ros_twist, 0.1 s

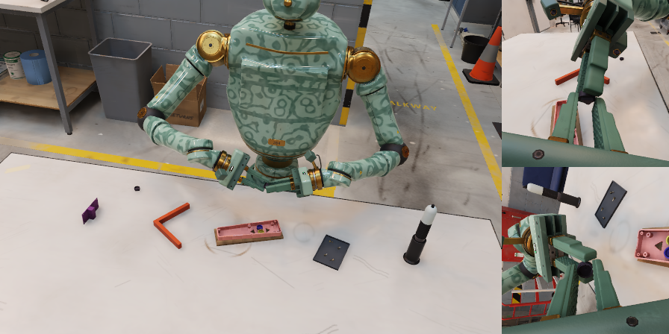R 421 -13 919, 0 91 -42, 51 -36 -78, 19. L 421 9 909, 21 -95 -24, -95 -14 -28, 19. Base. Camera 1409 75 1739, -79 -10 -61, -16 99 5

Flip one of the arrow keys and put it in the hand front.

right_twist: {linear: {x: 0.000, y: 0.000, z: 0.000}, angular: {x: 0.00, y: 0.00, z: 0.00}}
right_gripper: {position: 0.015}
left_twist: {linear: {x: 0.000, y: 0.000, z: -0.004}, angular: {x: 0.00, y: 0.00, z: 0.00}}
left_gripper: {position: 0.035}
cmd_vel: {linear: {x: 0.000, y: 0.000}, angular: {z: 0.00}}
